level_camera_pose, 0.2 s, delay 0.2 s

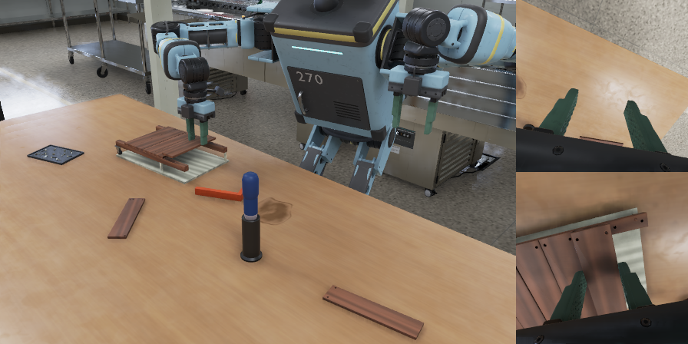R -184 539 1322, -1 100 -1, 78 0 -62, 42. L 337 366 972, 1 100 -1, 81 -1 -58, 60. Base. Camera 619, 0 44 90, 100 0 0
R454635580499600499578500438042 L584591493501600499581499442060 B500500500

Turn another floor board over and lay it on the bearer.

R454636580499600499578500438034
